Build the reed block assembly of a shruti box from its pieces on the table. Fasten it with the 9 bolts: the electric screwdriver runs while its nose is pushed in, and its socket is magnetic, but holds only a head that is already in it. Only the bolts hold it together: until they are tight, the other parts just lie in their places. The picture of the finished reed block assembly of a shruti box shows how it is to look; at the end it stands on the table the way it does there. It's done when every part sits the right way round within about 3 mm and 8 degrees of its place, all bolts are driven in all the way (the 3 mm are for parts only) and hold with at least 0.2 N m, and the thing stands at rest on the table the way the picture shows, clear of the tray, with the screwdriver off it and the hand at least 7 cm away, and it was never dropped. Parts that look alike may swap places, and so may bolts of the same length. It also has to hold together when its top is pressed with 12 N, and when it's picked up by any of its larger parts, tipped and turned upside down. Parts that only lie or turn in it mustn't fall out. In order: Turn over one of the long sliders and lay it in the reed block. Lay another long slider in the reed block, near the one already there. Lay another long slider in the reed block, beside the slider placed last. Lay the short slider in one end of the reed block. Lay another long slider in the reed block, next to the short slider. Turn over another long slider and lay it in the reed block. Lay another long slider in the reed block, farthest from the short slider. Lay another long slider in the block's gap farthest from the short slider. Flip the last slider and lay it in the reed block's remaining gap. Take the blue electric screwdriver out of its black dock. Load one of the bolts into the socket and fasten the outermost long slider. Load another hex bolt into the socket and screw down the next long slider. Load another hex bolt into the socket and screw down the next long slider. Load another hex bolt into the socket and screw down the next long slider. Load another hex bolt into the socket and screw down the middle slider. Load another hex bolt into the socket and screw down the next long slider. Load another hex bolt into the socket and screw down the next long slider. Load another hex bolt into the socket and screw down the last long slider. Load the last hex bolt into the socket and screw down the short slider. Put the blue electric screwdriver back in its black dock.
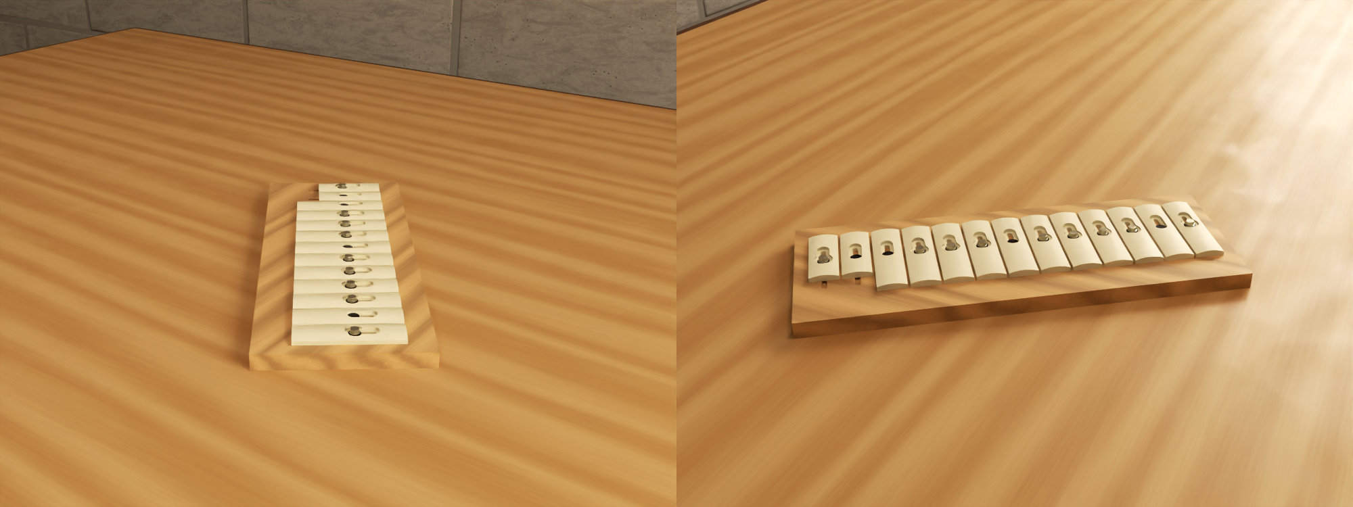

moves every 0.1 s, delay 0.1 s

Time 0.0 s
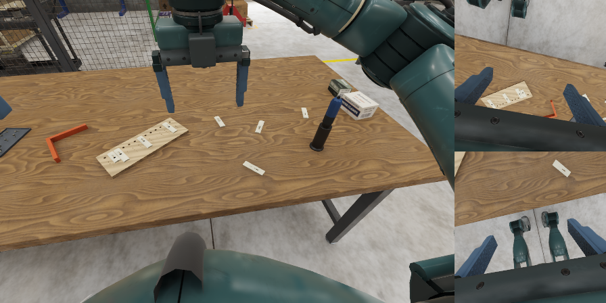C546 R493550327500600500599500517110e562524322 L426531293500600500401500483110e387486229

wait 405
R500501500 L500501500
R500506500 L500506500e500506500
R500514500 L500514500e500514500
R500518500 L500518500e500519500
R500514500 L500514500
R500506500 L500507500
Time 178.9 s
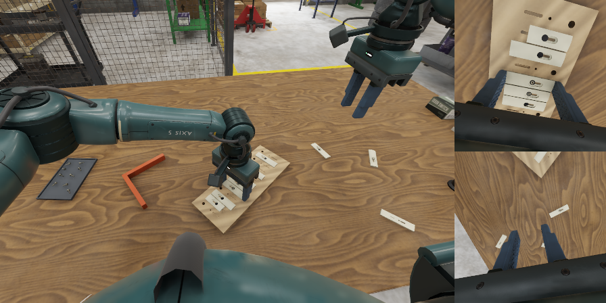C546 R569562341500600500486500599034e620524290 L507616327501600500427500568072e438541303

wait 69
L499501501500500500514
L499501501500500500510
hold
hold
L500498500
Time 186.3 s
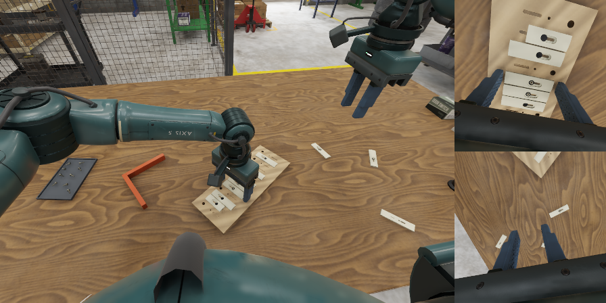C546 R569562341500600500486500599034e620524290 L506616327500600500427500568082e438541303

L500493500
L498486499500499500486
L483480494500492500500
L466477490500485500500
L454480487500478500500
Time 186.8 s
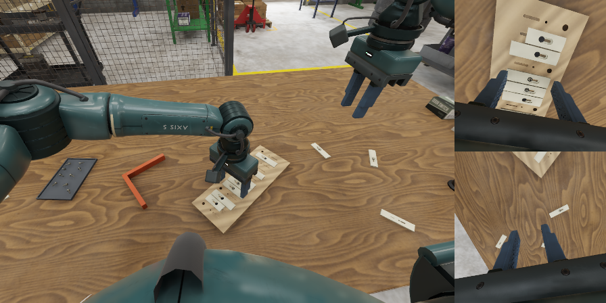C546 R569562341499600500486500599034e620524290 L499609325500600501420500560068e429536302

L449487484499474500500
L447495484499473500500
L447498485499472500500
L446500484499472500500
L445500484499472500500e453495468
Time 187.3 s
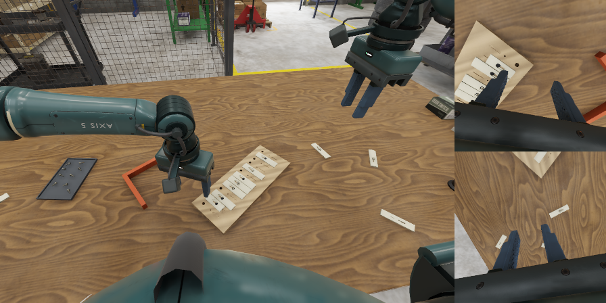C546 R569562341499600500486500599034e620524290 L475605318501600500402501519068e403533291

L445501484499472500500
L447501483499473500500
L447500483499473500500
L447500484499473500500e465499455
L447501485499472500500
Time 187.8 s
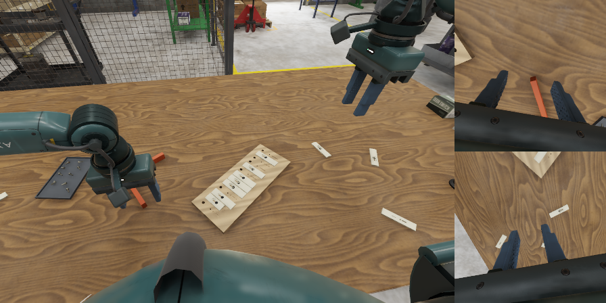C546 R569560341499600500486500599034e620524290 L446604309502600500405502469068e381531269

L447501485499472500500
L447501485499473501500
L447500486499473501500
L446500486499473500500e486503452
L445499486499472500500
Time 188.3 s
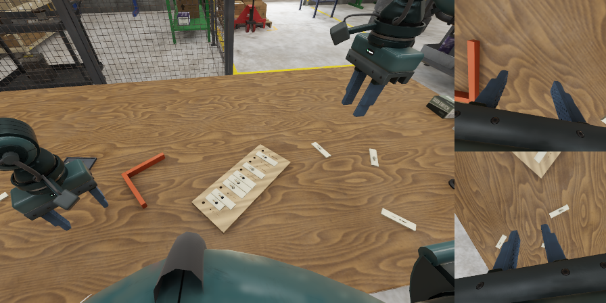C546 R569562341499600500486500599034e620524290 L415605300502600499436501423068e369535242

L446499484499473501500
L446500483499473501500
L446500484499472500500
L446501484499472500500
L447501484499473501500e502508472
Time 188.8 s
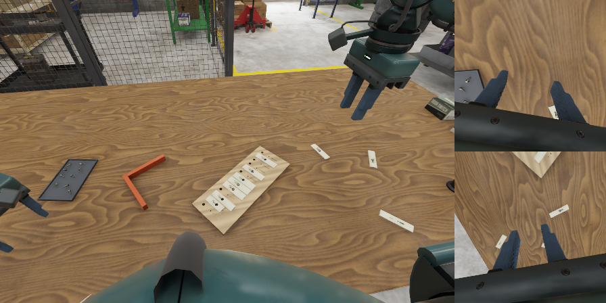C546 R569563341500600500486500599034e621525290 L389606292503600499478500403068e368538220

L447501484499473501500
L446500484499473501500
L446500484499473500500
L446501484499473500500
L446501485499472501500
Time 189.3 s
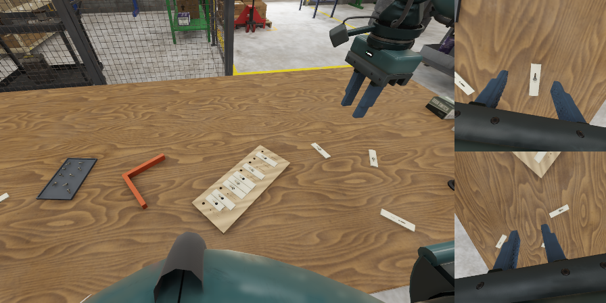C546 R569561341500600500486500599034e620524290 L360605284504600499528498404068e369539211

L447501485498472501500
L447501485498473501500
L446504485499473501500
L449507485499474501500
L463506489499482501500
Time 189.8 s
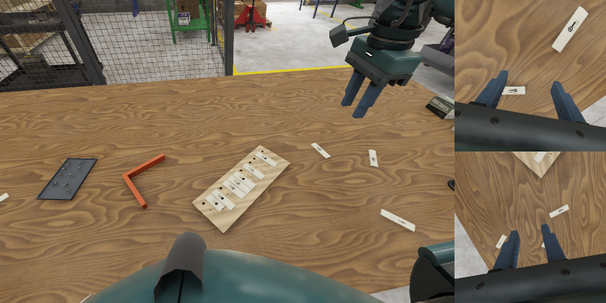C546 R569562341500600500486500599034e620524290 L331607275504600498571496430068e368538214

L479504495499490502500
L491501499500496501500
L497500500
hold
L500500501500500501500
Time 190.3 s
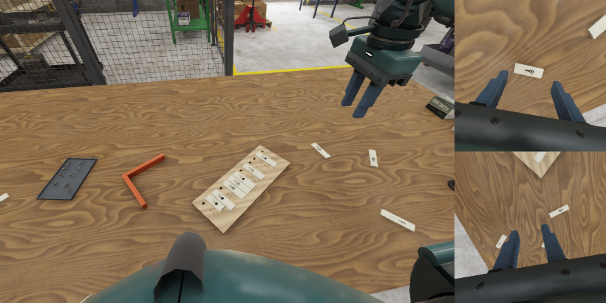C546 R569562341500600500486500599034e620524290 L323608273504600498580496441068e368539217

hold
hold
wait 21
L500501500
L500505499
L499510499
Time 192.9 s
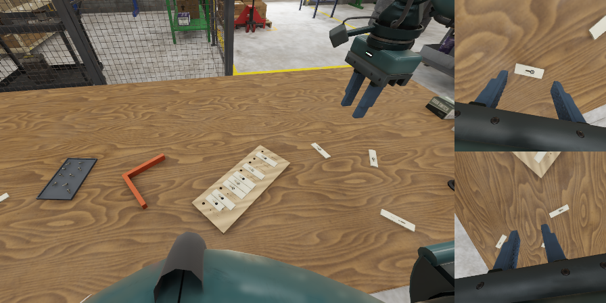C546 R569562341500600500486500599034e620524290 L323608273503600498581496441068e368539217

L499515499
L499517500
L499516500
L499514500
L500511500
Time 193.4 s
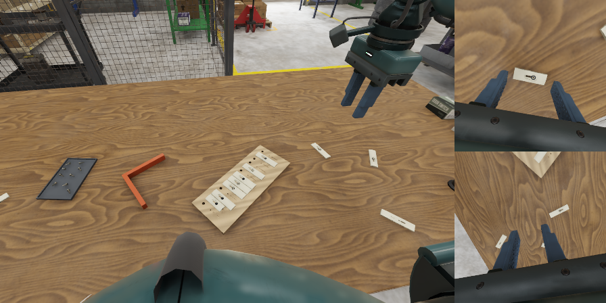C546 R569562341500600500486500599034e620524290 L323617272503600498581496441068e368539219

L500507500
hold
L500501499
L500500500500500500483
hold
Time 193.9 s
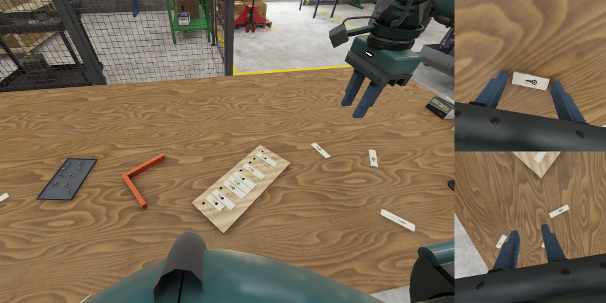C546 R569562341500600500486500599034e620524290 L323619272503600498581496441063e368540220

hold
hold
L500500500500500500496
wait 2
L500496500
L500492499
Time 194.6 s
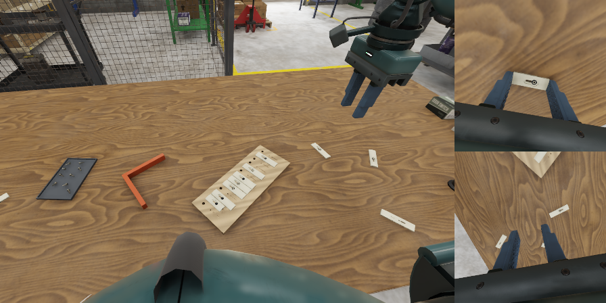C546 R569562341500600500486500599034e620524290 L323618272503600498581496441053e368539220

L500486499
L501483500
L501486501
L500492500
hold
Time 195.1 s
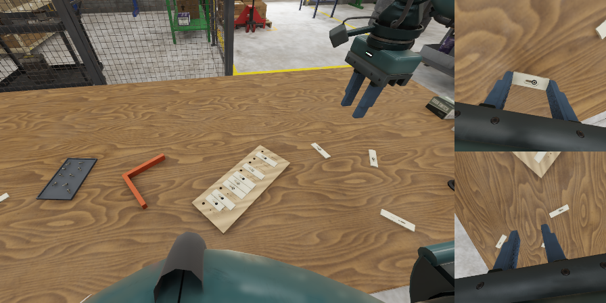C546 R569562341500600500486500599034e620524290 L323611272503600498580496441053e368539217

hold
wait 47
L504498501
L515494504500501500500
L528491507
L541489509
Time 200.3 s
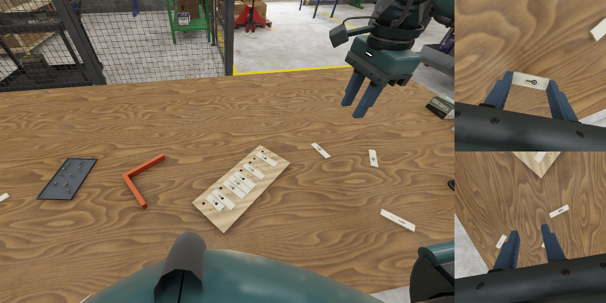C546 R569561341500600500486500599034e620524290 L327610273503600498580496440053e368538214

L549489511500501500500
L551491513
L552495513500501499500
L553496512
L554497511500501499500
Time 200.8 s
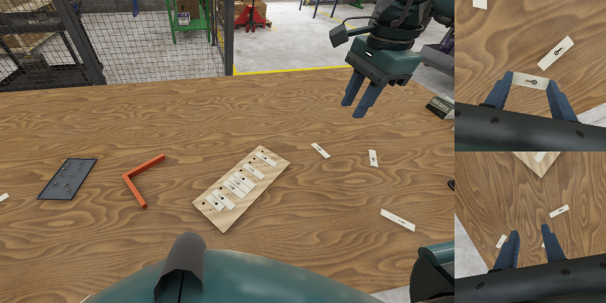C546 R569562341500600500486500599034e620524290 L353605280502600498579497439053e369538209

L553499512501501500500
L553501513501501500500
L554501514500501500500
L554500514500501500500
L555500513500502500500
